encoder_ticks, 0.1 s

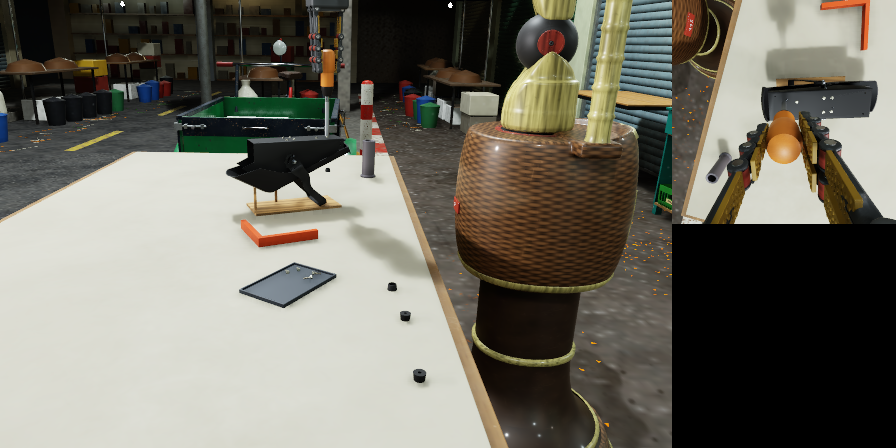R joints 9 0 23 100 0 57 57, 521 -79 349, -1 0 -100, 91 41 -1, 36. Torso joints 232. Base. Camera 461 1291 400, 2 -95 -31, -100 -3 1
2154,2045,2308,3187,2051,2701,2693,36,232,0,0,2048

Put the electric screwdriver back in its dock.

2162,2040,2301,3184,2051,2716,2685,20,232,0,0,2048
